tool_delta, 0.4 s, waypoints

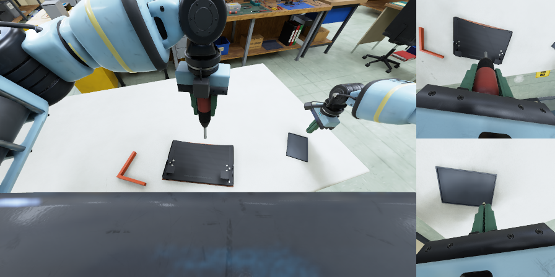R 484 523 401, 0 100 0, 3 0 100, 2. L -10 276 280, 0 100 -2, 99 0 -12, 36. Base. Head 0 56. Camera 1365, 0 83 56, 100 0 0

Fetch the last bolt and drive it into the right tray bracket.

R590417483482545524498 L500500499500500500464 B500500500
